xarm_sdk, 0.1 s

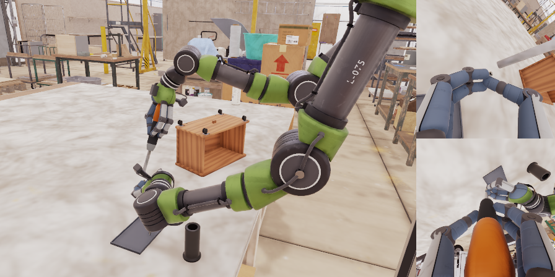R 650 134 259, 0 43 -90, -96 27 13, 19, tips 0 -17 144, 12 21 146, -12 16 146. L 641 190 104, 81 -40 -42, -16 -86 49, 0, tips 0 4 129, 12 -4 131, -12 -4 131. Base. Camera 69 776 565, 48 -80 -35, -85 -53 4
right.set_servo_cartesian([649.9, 133.6, 259.5, 172.1, 24.3, -108.9])
right.set_gripper_position(126)
right.move_thumb(0.0, -17.4, 144.2)
right.move_index(11.5, 20.6, 146.3)
right.move_middle(-11.5, 16.3, 146.3)
left.set_servo_cartesian([641.1, 189.8, 104.4, 130.6, -49.4, 31.0])
left.set_gripper_position(0)
left.move_thumb(0.0, 4.4, 128.6)
left.move_index(11.5, -3.7, 130.7)
left.move_middle(-11.5, -3.8, 130.6)
base.move(0.0, 0.0, 0.0)

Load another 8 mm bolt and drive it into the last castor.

right.set_servo_cartesian([649.8, 133.4, 260.5, 172.1, 24.3, -108.9])
right.set_gripper_position(28)
right.move_thumb(0.0, 3.6, 134.3)
right.move_index(11.5, 3.6, 140.2)
right.move_middle(-11.5, 1.2, 140.3)
left.set_servo_cartesian([641.0, 189.7, 104.6, 130.8, -49.5, 30.8])
left.move_thumb(0.0, -1.0, 126.4)
left.move_index(11.5, 0.7, 128.6)
left.move_middle(-11.5, -0.8, 128.6)
base.move(-0.1, 0.2, 0.0)
